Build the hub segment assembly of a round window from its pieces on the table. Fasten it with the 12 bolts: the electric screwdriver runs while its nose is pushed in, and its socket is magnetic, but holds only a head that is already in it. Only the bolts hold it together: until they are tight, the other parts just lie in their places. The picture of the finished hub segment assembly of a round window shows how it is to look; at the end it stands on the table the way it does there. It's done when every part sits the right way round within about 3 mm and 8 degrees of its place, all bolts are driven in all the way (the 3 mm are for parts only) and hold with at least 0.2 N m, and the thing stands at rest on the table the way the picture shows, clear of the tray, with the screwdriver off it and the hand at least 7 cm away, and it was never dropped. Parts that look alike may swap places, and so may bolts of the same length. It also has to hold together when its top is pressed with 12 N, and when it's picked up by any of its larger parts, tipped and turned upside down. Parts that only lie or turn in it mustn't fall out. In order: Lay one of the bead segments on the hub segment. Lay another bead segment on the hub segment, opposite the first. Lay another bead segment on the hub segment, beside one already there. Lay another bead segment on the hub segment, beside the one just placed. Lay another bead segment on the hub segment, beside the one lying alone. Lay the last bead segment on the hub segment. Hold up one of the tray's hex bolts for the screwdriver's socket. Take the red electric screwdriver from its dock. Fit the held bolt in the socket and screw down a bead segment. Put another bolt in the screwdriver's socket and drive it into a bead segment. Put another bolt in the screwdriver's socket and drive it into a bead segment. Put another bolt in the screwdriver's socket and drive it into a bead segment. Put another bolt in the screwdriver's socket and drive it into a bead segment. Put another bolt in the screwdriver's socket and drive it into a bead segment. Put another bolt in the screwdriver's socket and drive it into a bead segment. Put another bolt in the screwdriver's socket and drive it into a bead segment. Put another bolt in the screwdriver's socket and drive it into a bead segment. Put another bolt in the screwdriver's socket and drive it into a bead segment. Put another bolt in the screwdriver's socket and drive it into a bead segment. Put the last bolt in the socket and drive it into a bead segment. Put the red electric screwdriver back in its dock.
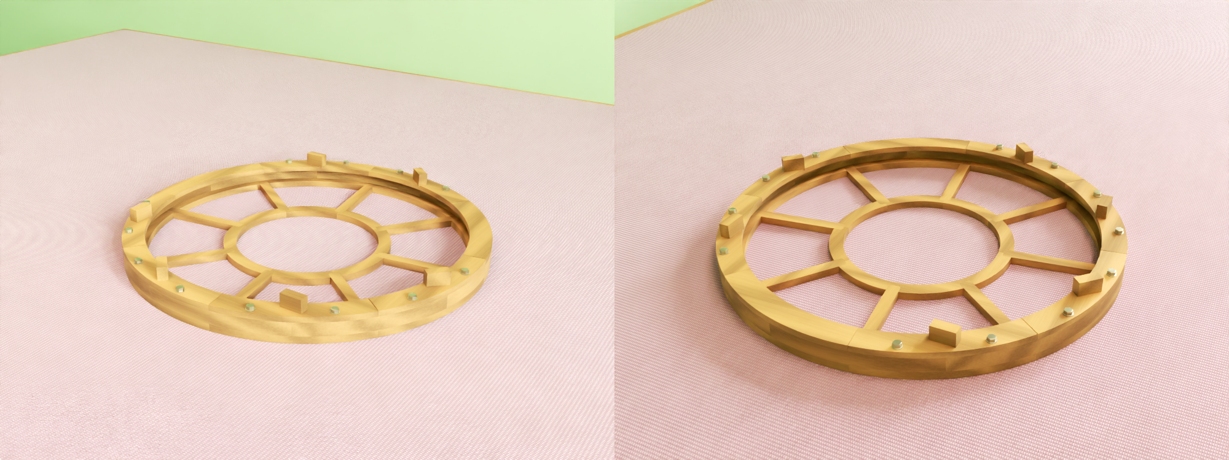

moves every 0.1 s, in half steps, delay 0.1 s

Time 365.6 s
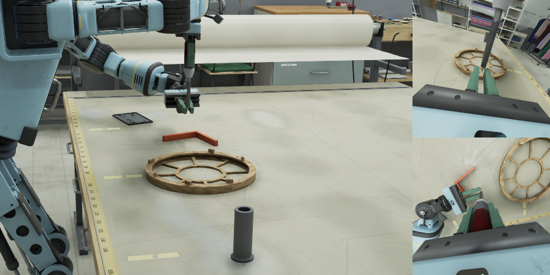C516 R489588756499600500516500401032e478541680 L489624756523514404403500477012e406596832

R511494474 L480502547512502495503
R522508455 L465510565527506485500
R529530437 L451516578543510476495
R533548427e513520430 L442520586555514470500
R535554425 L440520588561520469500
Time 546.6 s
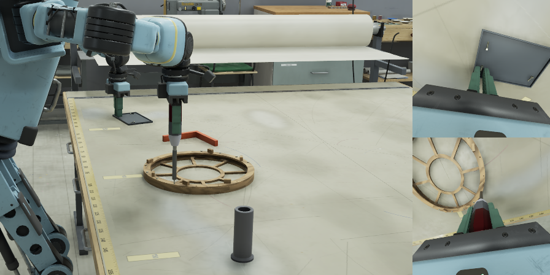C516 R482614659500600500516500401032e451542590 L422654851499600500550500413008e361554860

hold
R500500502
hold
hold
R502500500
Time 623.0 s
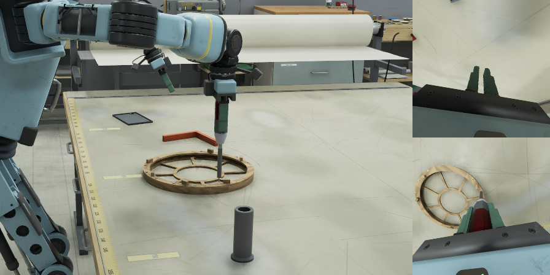C516 R511611658500600500517500401032e462541601 L469632860546588485491521597012e373560859

L396484510471476531500
L408482502473480527500
L422482499475482523500
L434480495479486519500
L448482496483488515500
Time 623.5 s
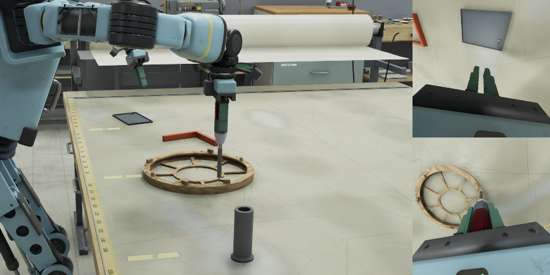C516 R511611658500600500517500401032e462541600 L443627862527591470464539585012e359552860

L460486494486492511500
L472490497490494508500
L482494497494496506500
L492496500
hold
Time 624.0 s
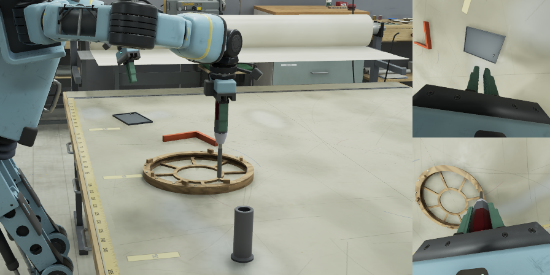C516 R511611658500600500517500401032e462541600 L435624860522590463455543578012e354548860

hold
hold
hold
hold
hold
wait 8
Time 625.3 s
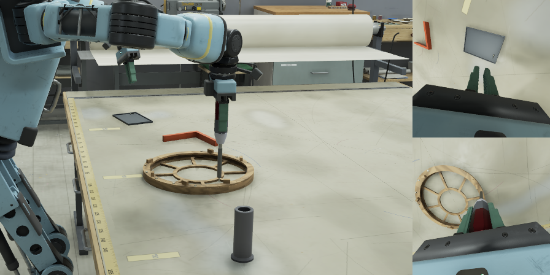C516 R511611658500600500517500401032e462541600 L435624861522590463455543578012e354548860

hold
hold
hold
hold
hold
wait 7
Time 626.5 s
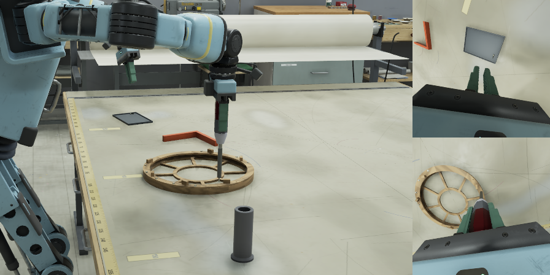C516 R511611658500600500517500401032e462541600 L435624861522590463455543578012e354548860

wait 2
L500500500500500500503
R496500500 L500504500
R494504498 L500512498500500500497
R494508498 L500520498
R496508498 L500526500
R498506500 L502534500
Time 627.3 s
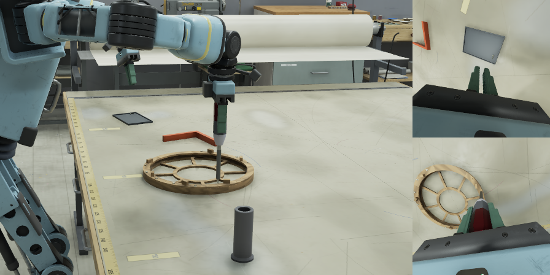C516 R510613657500600500517500401032e461541600 L435626860522590463455543578009e355549860

R500502502 L502542498
R502500502 L500546498
L500546498
L500544498
R500498500 L502542496
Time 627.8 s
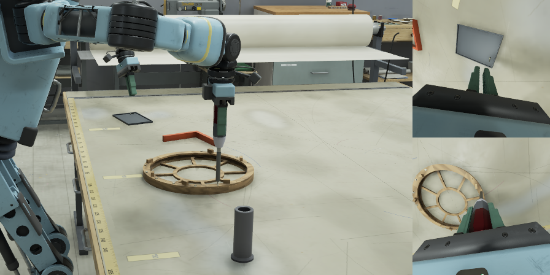C516 R510614658500600500517500401032e461542600 L435637860522590463455543578009e358553860

L502538496
R500500498 L504530494
R498500498 L504524494
L504520494
R498498502 L502514494
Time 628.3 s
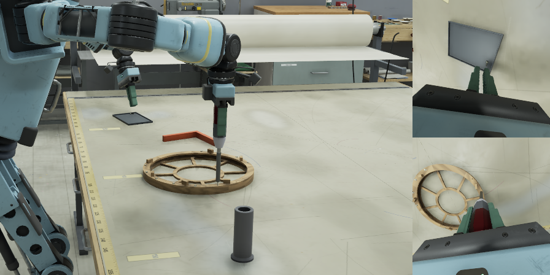C516 R510614657500600500517500401032e461542600 L436647859522590463455543578009e362557860

L500510496
R500498502
R502498500 L500502498
R502500500
R500500500 L500500500
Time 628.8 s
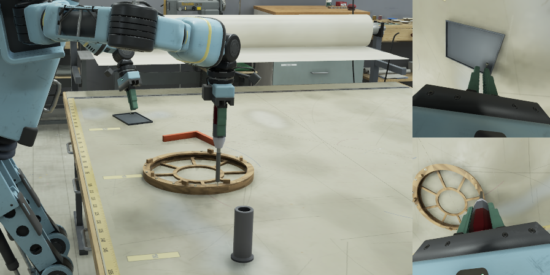C516 R510614657500600500517500401032e461542600 L437649858522590463455543578009e362558860

hold
hold
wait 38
R500502500 L500504500
R498510500 L500512502
R498514500 L500516502
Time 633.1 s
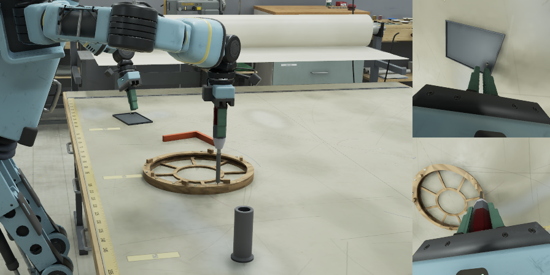C516 R510615657500600500517500401032e462542600 L437650858522590463455543578009e363558860

R500512500 L500514502
R500514500 L498510502e508498500
R500514500 L498504504502502500500
L500502504510502506500
L498504502523500513500
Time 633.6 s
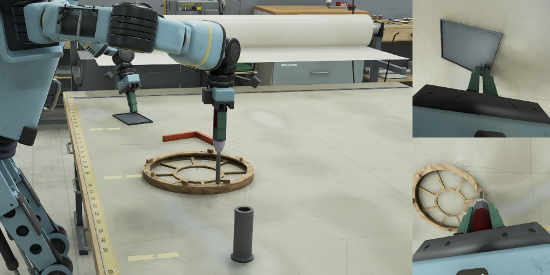C516 R510617657500600500516500401032e462543601 L436652858521591463456542579009e364559860

L500506500531500517500
L500506500533500519500
L500506500533500519500
L500504500531500517500
R500510500 L500504500525500513500
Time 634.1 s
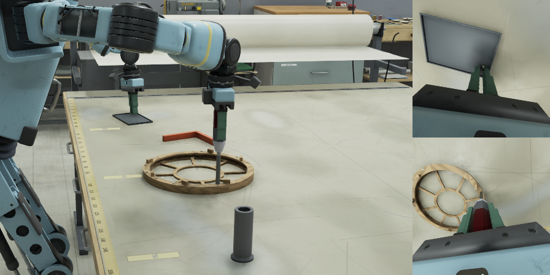C516 R510617657500600500516500401032e462543601 L436653858506599490451511587009e367559860

L502506502516500509500
R498510500
hold
hold
L502504502500500500491
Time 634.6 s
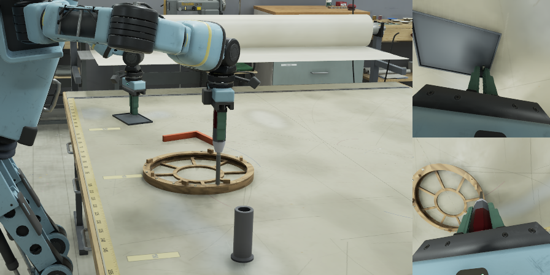C516 R510617657500600500517500401032e462543601 L436654858500600500451500587009e370560859

hold
hold
hold
hold
hold
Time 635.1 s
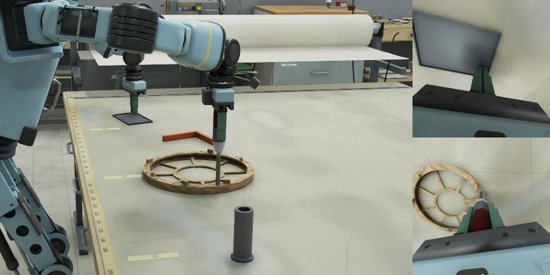C516 R510617657500600500517500401032e462543601 L436654858500600500451500587002e370560859

hold
hold
hold
R500510500
hold
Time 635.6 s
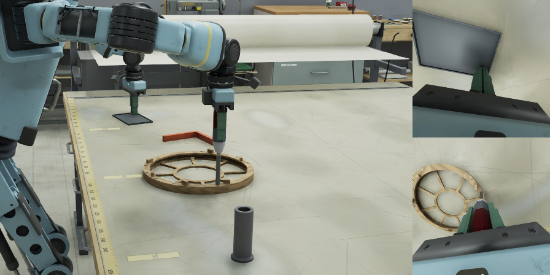C516 R510617657500600500517500401032e462543601 L436654858500600500451500587002e370560859

hold
R500510500
hold
hold
hold
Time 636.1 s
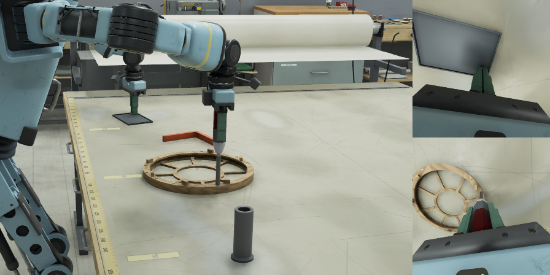C516 R510617657500600500516500401032e462543601 L436654858500600500451500587002e370560859

hold
hold
R500510502
hold
R500510500
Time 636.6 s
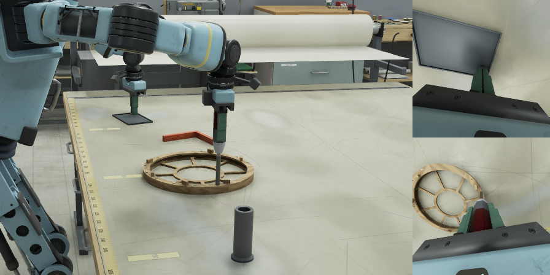C516 R510618657500600500516500401032e462543601 L436654858500600500451500587002e370560859

hold
R500510500
hold
hold
hold
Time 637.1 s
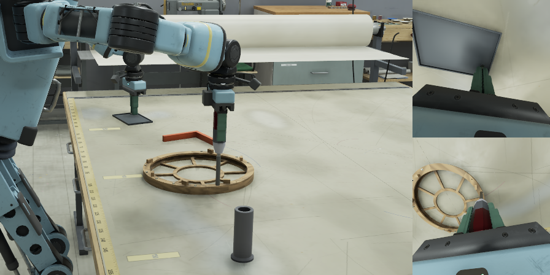C516 R510618657500600500517500401032e462543601 L436654858500600500451500587002e370560859

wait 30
L500502500
R502504506494500502500 L502494500
R505500514488500503500 L504480496498500500500
R511500526478500509500 L511460482492496500500
R517504535471500513500 L517450465486490501500
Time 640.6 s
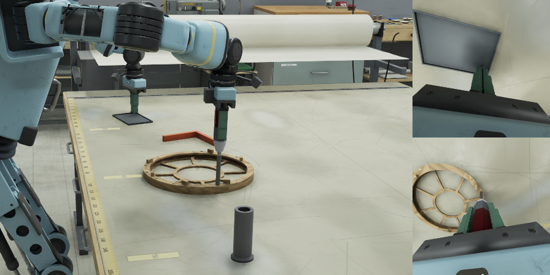C516 R511617660497600493517494402032e465542604 L437651858500600499451501587002e370559860

R516508541467500513500 L530450449480486503500
R514510541465500513500 L537456435474484505500
R514512539467500513500 L543464428470480507500
R513510533474500511500 L545472424468480509500
R507500522486500505500 L545478420466478511500e550512492
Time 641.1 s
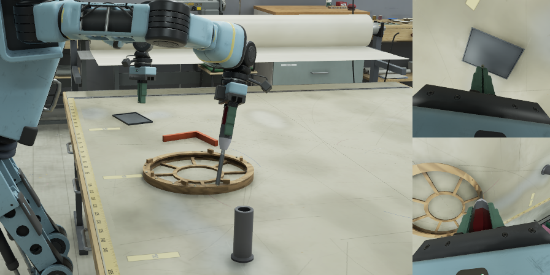C516 R515619669484591463519466408032e478543630 L446639842498597478438516576002e373559859

R503486516 L545480418465478513500
R499462532504500498500 L547480418463478514500
R496446556506500498500 L548482416463478514500
R489442580508500496500e505468534 L545486418463478516500
R478450591512500497500 L545488418463478518500
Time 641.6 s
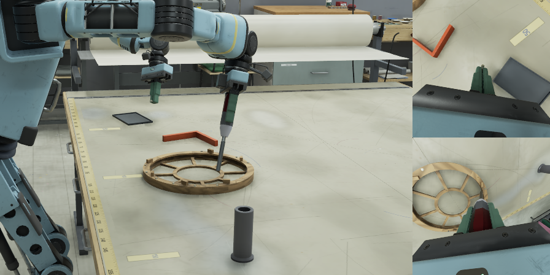C516 R515611680484591462519465408032e480541639 L459633820494584447421529554002e387564856

R470454595514500495500 L545488418463480520500
R468458593514500493500 L548484416463482520500e555528470
R468462595514500493500 L544486416463484522500
R468464595516500495500 L543486420463484524500
R468460597516500495500e498478542 L543486420465486525500
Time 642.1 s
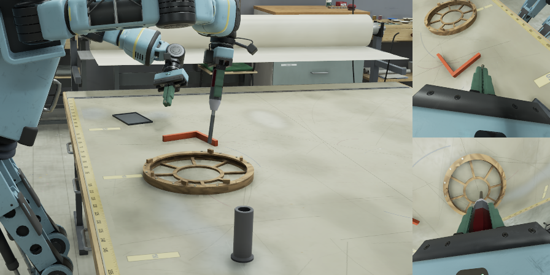C516 R507600705490596474517476404032e481535649 L471630798491560420408526530002e402572849

R470456597516500493500 L543482418467488525500
R470454597516500493500 L545482418469490525500
R470458597516500495500 L547484420469490523500
R470458599516500495500 L543486420471492521500e541544436
R468458597514500495500 L537488423475494521500e533546433
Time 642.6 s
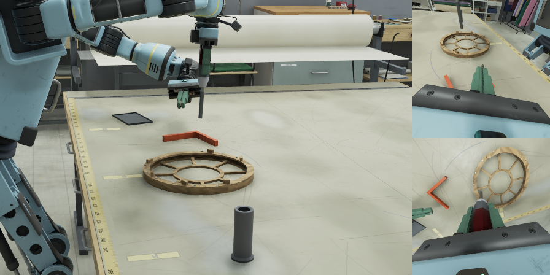C516 R499589731495599489517490402032e480530662 L483625776490531405402510514002e415582835

R468462591514500495500 L529492429479496517500
R469470583512500495500 L521496437483496513500e518534449
R475480569508500496500 L512500446490498508500
R480492555506500496500 L506504456
R489504532 L501504470
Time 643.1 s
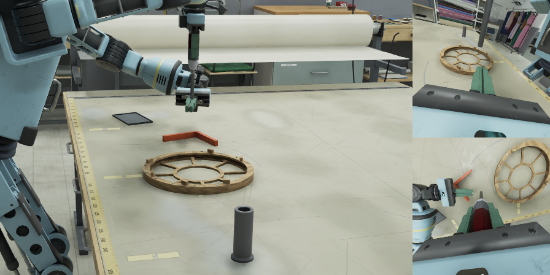C516 R491581753499600499516499401032e477527677 L489624759489514402401500511002e422592820

R496512512 L499502480
hold
R500504500
hold
hold
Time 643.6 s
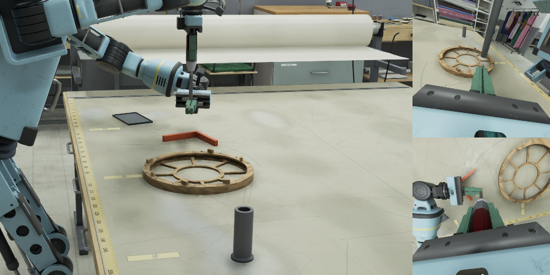C516 R490583756500600500516500401032e476528680 L489624755489515402401500511002e422593819

hold
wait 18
R496506498
R492514498
R494518500
R498518500
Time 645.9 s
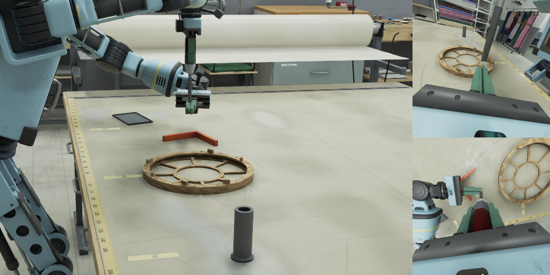C516 R489585755500600500516500401032e477529679 L489625755489515402401500511002e422593819

R500514500
R500508500500506500500
R500502500500544500500e498492502
R500502502500588500500
R500500502500612500500
